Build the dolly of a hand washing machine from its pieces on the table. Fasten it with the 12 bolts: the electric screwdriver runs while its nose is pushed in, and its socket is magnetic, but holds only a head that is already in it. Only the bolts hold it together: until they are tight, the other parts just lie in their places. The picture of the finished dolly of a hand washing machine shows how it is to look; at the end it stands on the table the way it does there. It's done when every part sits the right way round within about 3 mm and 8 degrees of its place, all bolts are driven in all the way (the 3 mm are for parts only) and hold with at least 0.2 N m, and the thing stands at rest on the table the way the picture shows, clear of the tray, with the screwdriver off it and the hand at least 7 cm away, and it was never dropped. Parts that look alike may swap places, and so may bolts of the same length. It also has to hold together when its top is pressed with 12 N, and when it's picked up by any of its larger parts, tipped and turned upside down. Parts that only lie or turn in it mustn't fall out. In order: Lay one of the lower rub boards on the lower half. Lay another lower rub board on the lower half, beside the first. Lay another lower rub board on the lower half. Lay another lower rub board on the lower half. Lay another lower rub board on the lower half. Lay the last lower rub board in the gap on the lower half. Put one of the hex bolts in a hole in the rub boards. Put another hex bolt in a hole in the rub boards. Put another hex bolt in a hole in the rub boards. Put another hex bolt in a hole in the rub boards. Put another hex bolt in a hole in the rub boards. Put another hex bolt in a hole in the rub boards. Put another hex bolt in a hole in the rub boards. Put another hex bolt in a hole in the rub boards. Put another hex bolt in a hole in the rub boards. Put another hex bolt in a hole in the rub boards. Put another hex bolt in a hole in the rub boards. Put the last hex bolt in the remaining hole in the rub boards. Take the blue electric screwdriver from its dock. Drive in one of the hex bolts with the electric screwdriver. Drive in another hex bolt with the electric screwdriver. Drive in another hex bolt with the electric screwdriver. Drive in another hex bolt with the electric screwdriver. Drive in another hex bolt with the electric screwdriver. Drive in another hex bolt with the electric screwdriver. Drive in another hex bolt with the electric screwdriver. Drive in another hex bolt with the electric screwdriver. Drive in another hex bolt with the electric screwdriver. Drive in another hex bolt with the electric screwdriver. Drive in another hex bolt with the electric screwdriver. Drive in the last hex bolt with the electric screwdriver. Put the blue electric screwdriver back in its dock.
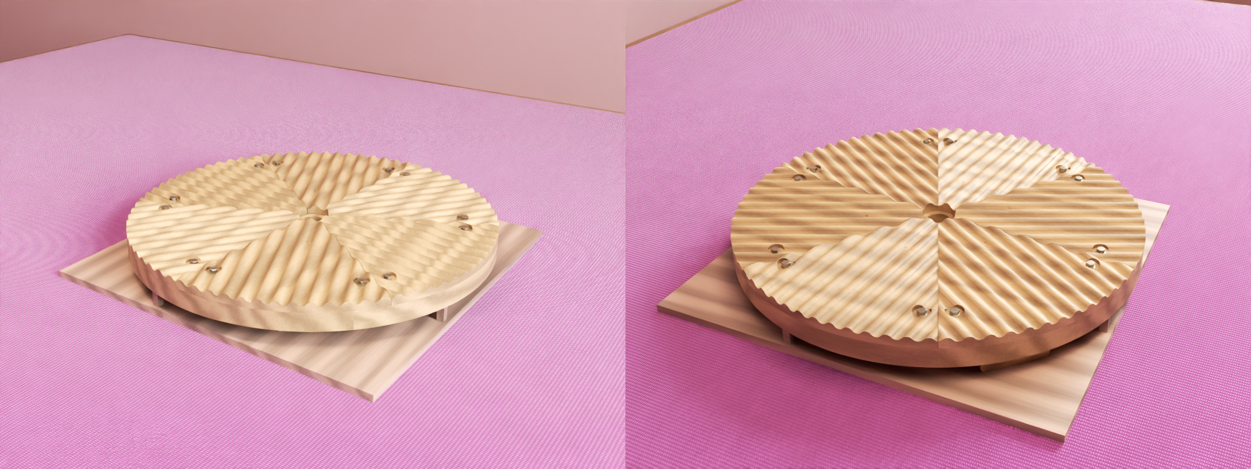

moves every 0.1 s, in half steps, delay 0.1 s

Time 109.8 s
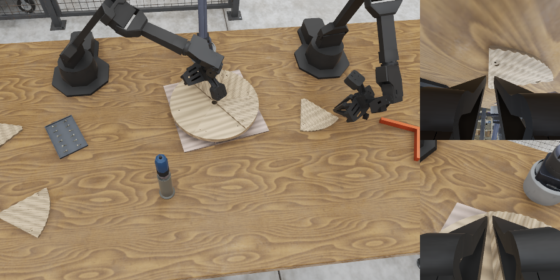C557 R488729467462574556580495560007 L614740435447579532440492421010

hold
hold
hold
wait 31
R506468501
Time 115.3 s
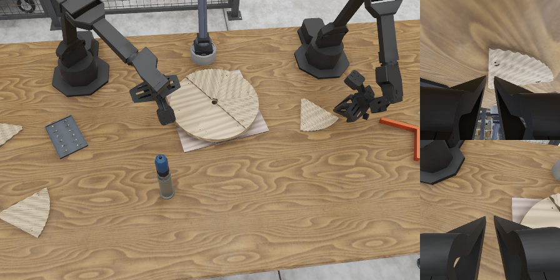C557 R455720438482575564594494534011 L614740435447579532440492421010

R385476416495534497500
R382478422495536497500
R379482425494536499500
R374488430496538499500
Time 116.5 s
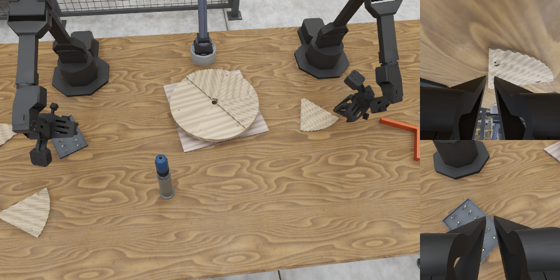C557 R392722404523576561595495471011 L614740435447579532440492421010

R355520471498534502500
R354520477498534500500
R353524481498532500500
R352528483500532500500
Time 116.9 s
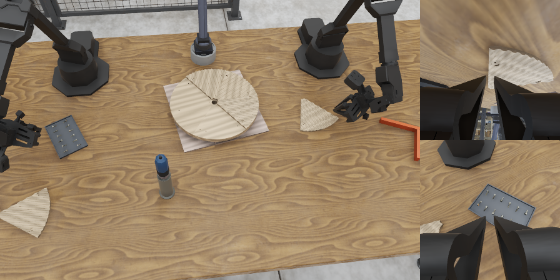C557 R369727400534576556588495453011 L614740435447579532440492421010

R352532483500528502500
R357534482498526502500
R363534479498522502500
R381530481498518502500
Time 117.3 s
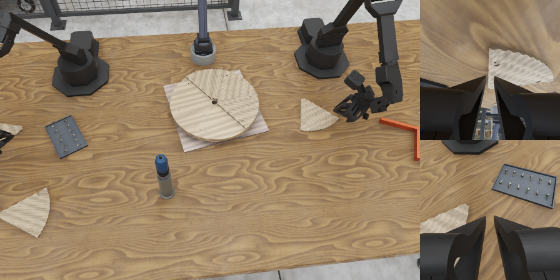C557 R346733397542576550579496439011 L614740435447579532440492421010

R408524482498514502500
R440512485
R468502489
hold
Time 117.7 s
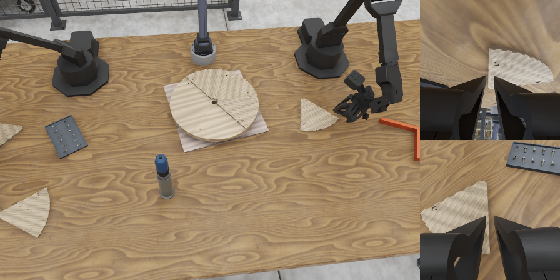C557 R333738396546575547574496433011 L614740435447579532440492421010

hold
R495490495498500502500
hold
hold
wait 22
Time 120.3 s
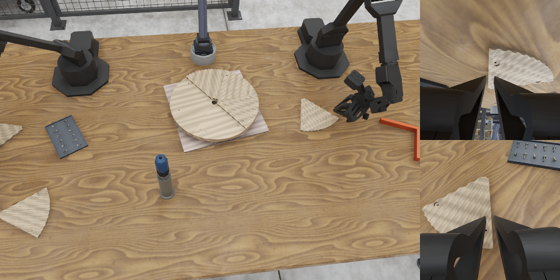C557 R331739395546575546574496433011 L614740435447579532440492421010

R497494495
R495500493
R496510491
R496518489
R496522489
R496520489
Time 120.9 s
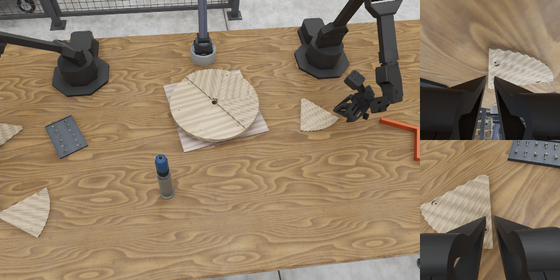C557 R331741395547575547574496433011 L614740435447579532440492421010

R500516492498500502500
R503514497
R503510497
R502508498500500500500
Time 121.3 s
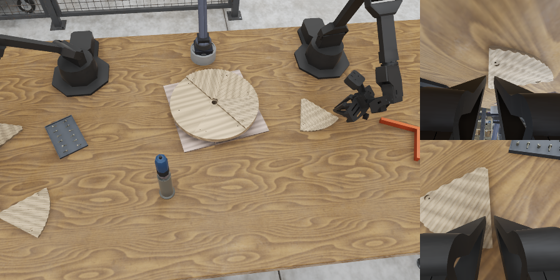C557 R331745394547575547574496433011 L614740435447579532440492421010

R502506498
R500504498
hold
R498502498500500500497
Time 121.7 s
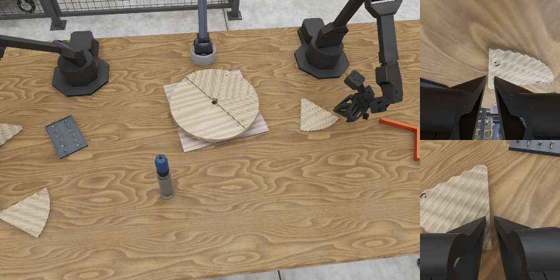C557 R331746394547575547574496433010 L614740435447579532440492421010

hold
R503502497498500500494
hold
hold
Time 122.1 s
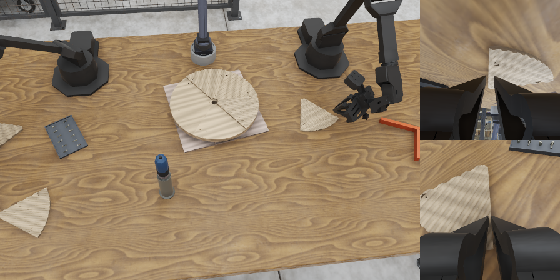C557 R331746395547575547574496432003 L614740435447579532440492421010

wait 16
R499488494495500503500
R494470491493500505500
R494458489
R499446487
R509438486
R526432485493502505500
R548430477493504505500
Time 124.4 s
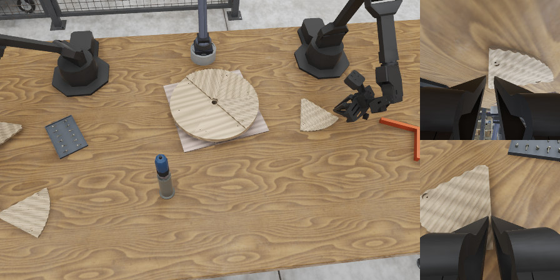C557 R332743394547575547573496432003 L614740435447579532440492421010

R567434473493506503500
R582438468494506501500
R591442466494506501500
R597448465493508503500
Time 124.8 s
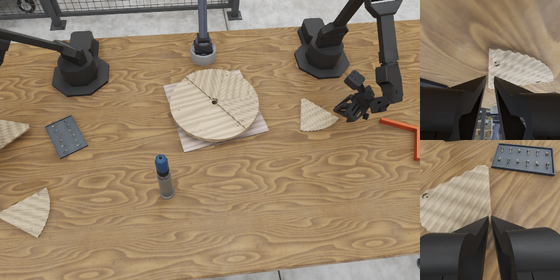C557 R344737391549574545571496429003 L614740435447579532440492421010

R603452469493508503500
R604454471494508501500
R606454473494508501500
R605456475494510501500
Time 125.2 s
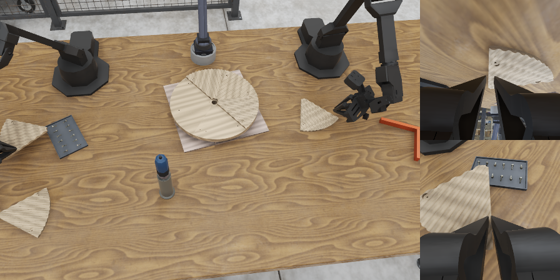C557 R358734387551574544568497427003 L614740435447579532440492421010

R607458478494510501500
R606460482494510501500
R608460484494510501500
R607460488494510499500
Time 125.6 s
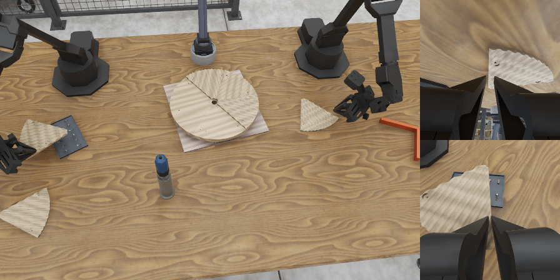C557 R377731384554573542563498422003 L614740435447579532440492421010

R606460492492510498500
R605462496492510498500
R607462498494512499500
R608462502494512499500
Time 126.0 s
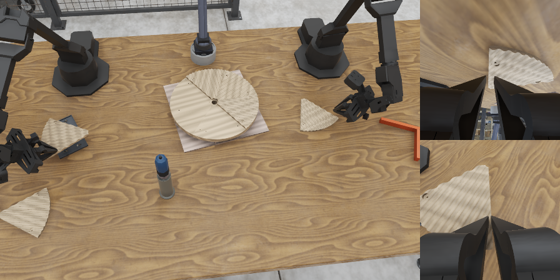C557 R391729384556573539559498419003 L614740435447579532440492421010

R611464507494512499500
R610464511494510499500
R612466513494512499500
R611466517494512499500
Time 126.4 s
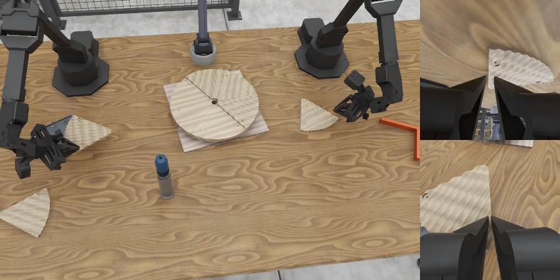C557 R408727386559572537554499416003 L614740435447579532440492421010

R608466521494512499500
R605468524495512497500
R602470528495512497500
R600470529495514497500
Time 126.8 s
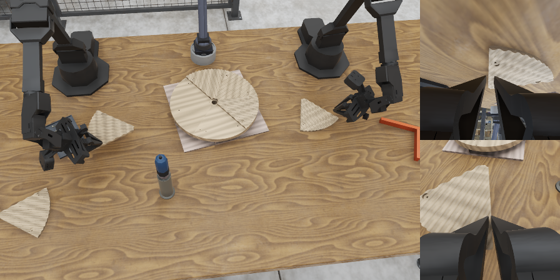C557 R425726389561572534549500413003 L614740435447579532440492421010

R600468531497514497500
R601468536497514497500
R602470542497514497500
R602474548495514497500
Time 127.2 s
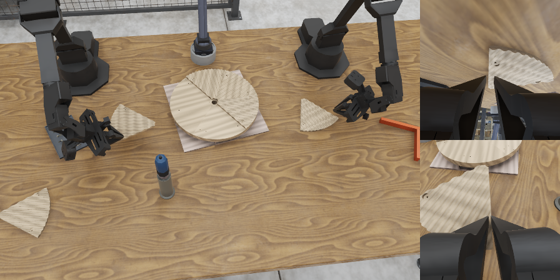C557 R442724396563572530541502409003 L614740435447579532440492421010

R599476552495514497500
R596478557497514497500
R590478560497516497500
R584478565497516497500
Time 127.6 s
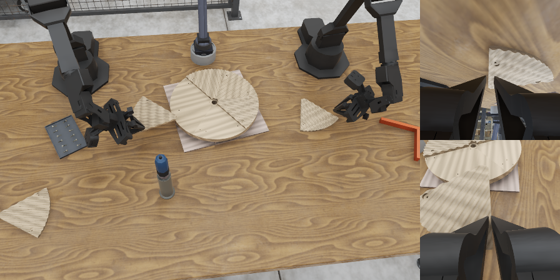C557 R456724404564572526535503407003 L614740435447579532440492421010

R580480568497516497500
R575484571499518496500
R572490575499518496500
R569494578499518496500
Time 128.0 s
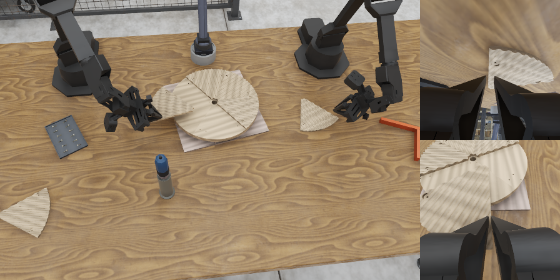C557 R469725417566572521526504404003 L614740435447579532440492421010

R565498581498518498500
R553498577498518498500
R541500568497516497500
R528496551497514495500
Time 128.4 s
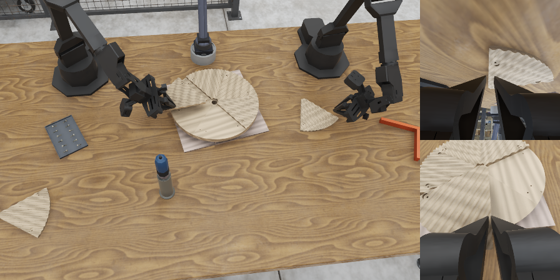C557 R477728429567572517518506402003 L614740435447579532440492421010

R519494535497510495500
R512490519
hold
R506480499497504495500
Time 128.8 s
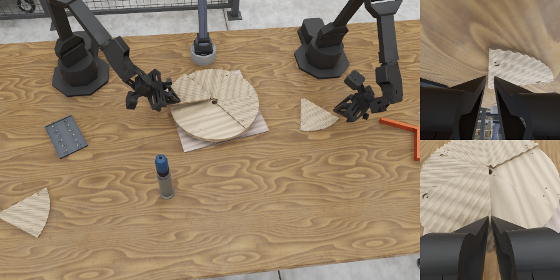C557 R480731435567573514514506401003 L614740435447579532440492421010

R505478497
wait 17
R504480499
R507486495499500496500
R509494494
R508500493501498496500
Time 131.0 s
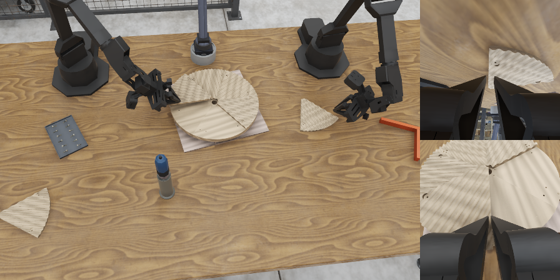C557 R480731435567573513513506401003 L614740435447579532440492421010

R508508493
R505510495502500498500
R504508499
R504504501
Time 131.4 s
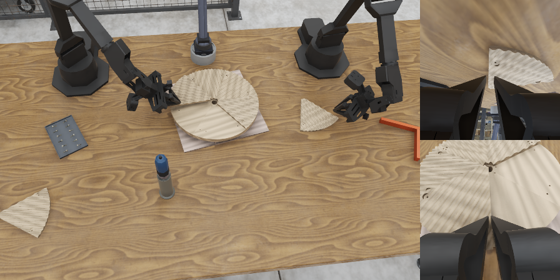C557 R480733435567572515514507401003 L614740435447579532440492421010

R504502501
hold
R502500500
R502500500
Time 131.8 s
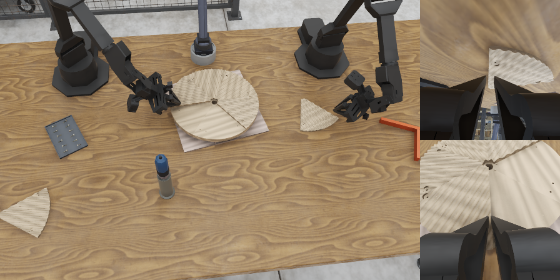C557 R480734435567572515514507401003 L614740435447579532440492421010

R502500498
R504502499
R504502499
hold
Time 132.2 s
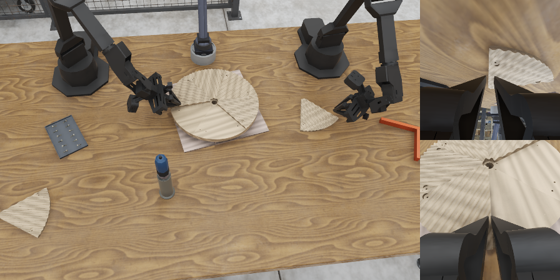C557 R480735435567572515514507401003 L614740435447579532440492421010

R502500500
hold
hold
R502498500
hold
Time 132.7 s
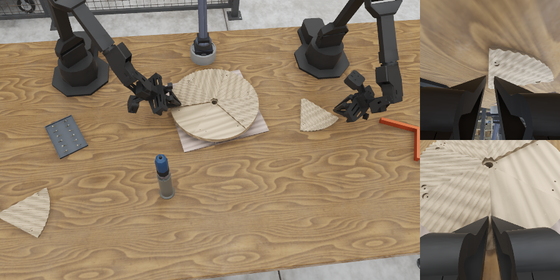C557 R480735435568572515514507401003 L614740435447579532440492421010

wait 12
R502498500500500500514
R502498500500500500505
hold
hold
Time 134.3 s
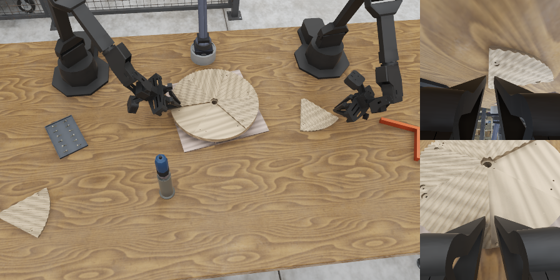C557 R480736434568572514513507401010 L614740435447579532440492421010

R503494503
R506482499497498495500
R509466498495498493500
R509454498
R509442498
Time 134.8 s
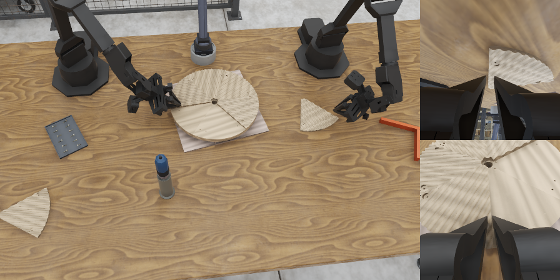C557 R480735435568572515514507401006 L614740435447579532440492421010

R509438498
R509444498
R509454498
hold
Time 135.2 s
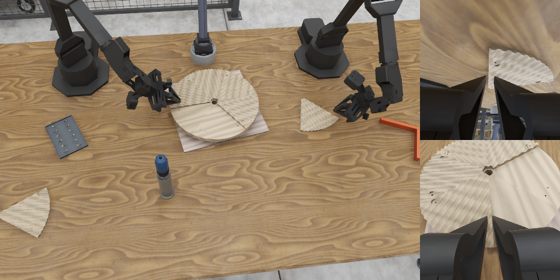C557 R480730435568572515514507401006 L614740435447579532440492421010

hold
hold
hold
hold
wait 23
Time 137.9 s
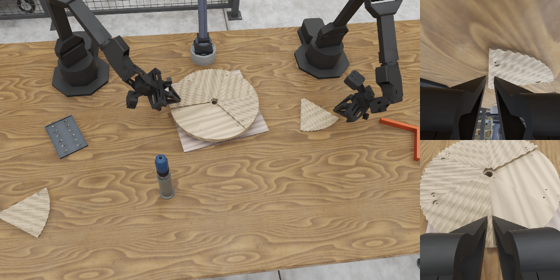C557 R480730435568572515514507401006 L614740435447579532440492421010

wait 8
R507472495495498495504
R501468488487490495500
R492464478474480497500
R476460460457462501500
R459456442441448506500
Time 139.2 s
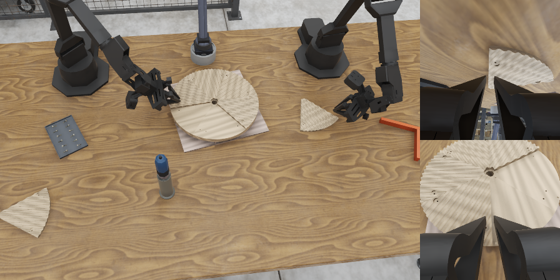C557 R479729434566573515521501402010 L614740435447579532440492421010

R444458427430434512500
R434462416425424515500
R426472413426418519500
R423482412432416522500
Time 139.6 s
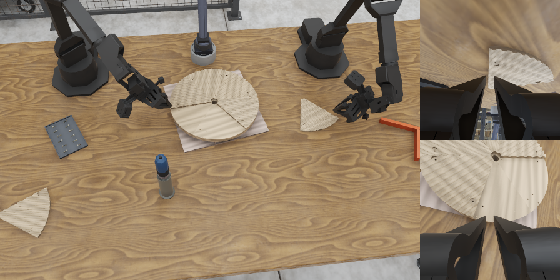C557 R470727424555583510556472422010 L614740435447579532440492421010

R417486411437414528500
R411488410440414530500
R403494410444412533500
R399496409448410534500
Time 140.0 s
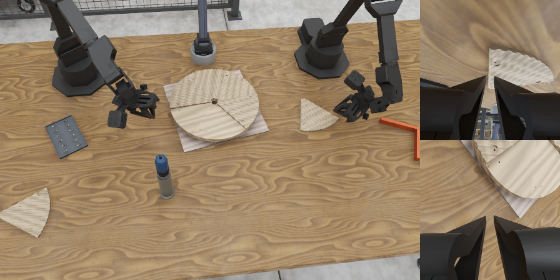C557 R458726412541591504586463464010 L614740435447579532440492421010

R397500409453410537500
R393502408459408540500
R388502409464408544500
R387500408468408546500
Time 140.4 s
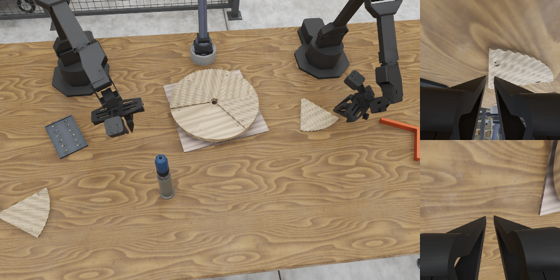C557 R441727399522597495595480522010 L614740435447579532440492421010

R382502410471410549500
R378504411475410552500
R374506412482410555500
R372508411488410557500
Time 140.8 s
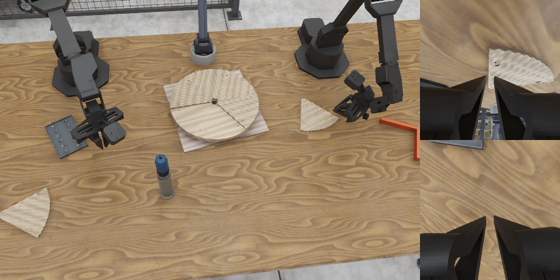C557 R420730385497599485566513574010 L614740435447579532440492421010

R369508413494412558500
R367510415497414561500
R364512416503418562500
R366516420509420565500
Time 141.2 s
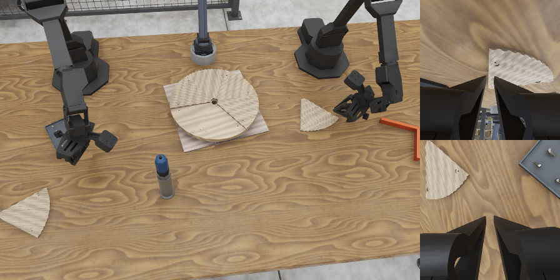C557 R399734372475594477514527595010 L614740435447579532440492421010

R371520426513424564500
R379522433515430563500
R403520445514444552500
R430514456510458539500
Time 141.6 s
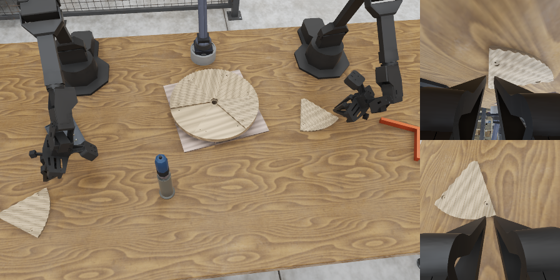C557 R379739363455584471465514593010 L614740435447579532440492421010

R460504469
R482494478500486510500
hold
hold
